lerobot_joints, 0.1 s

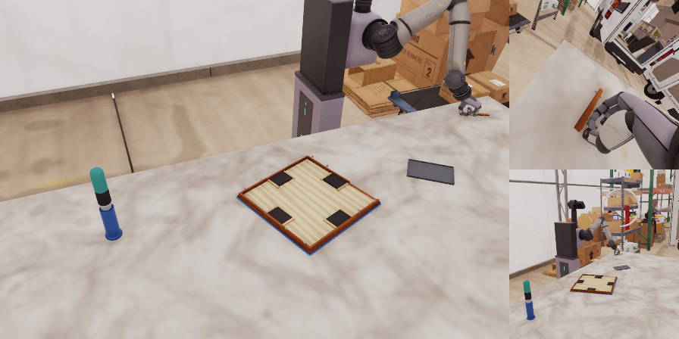R joints 124 1 -43 132 -43 54 54, 369 -354 0, 6 11 -99, 90 -43 0, 0, tips 15 34 91, 16 45 91, 6 37 57, -8 35 50. Torso joints 663. Base. Camera -943 -1497 914, 27 74 -61, 94 -35 0
{"j1.pos": 124.1, "j2.pos": 0.9, "j3.pos": -42.9, "j4.pos": 131.8, "j5.pos": -42.5, "j6.pos": 53.7, "j7.pos": 54.0, "grip.pos": 0, "thumb_x.pos": 14.8, "thumb_y.pos": 33.5, "thumb_z.pos": 90.7, "index_x.pos": 15.9, "index_y.pos": 44.5, "index_z.pos": 90.9, "middle_x.pos": 5.7, "middle_y.pos": 36.5, "middle_z.pos": 56.8, "ring_x.pos": -8.5, "ring_y.pos": 35.1, "ring_z.pos": 50.1, "t1.pos": 662.9, "forward.pos": 0.0, "left.pos": 0.0, "turn_left.pos": 0.0}

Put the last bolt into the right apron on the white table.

{"j1.pos": 124.0, "j2.pos": 0.8, "j3.pos": -42.6, "j4.pos": 131.7, "j5.pos": -42.3, "j6.pos": 53.5, "j7.pos": 54.0, "grip.pos": 0, "thumb_x.pos": 14.9, "thumb_y.pos": 34.8, "thumb_z.pos": 90.3, "index_x.pos": 16.3, "index_y.pos": 42.5, "index_z.pos": 89.2, "middle_x.pos": 5.7, "middle_y.pos": 36.6, "middle_z.pos": 57.0, "ring_x.pos": -8.5, "ring_y.pos": 35.1, "ring_z.pos": 49.5, "t1.pos": 662.9, "forward.pos": 0.0, "left.pos": 0.0, "turn_left.pos": 0.0}
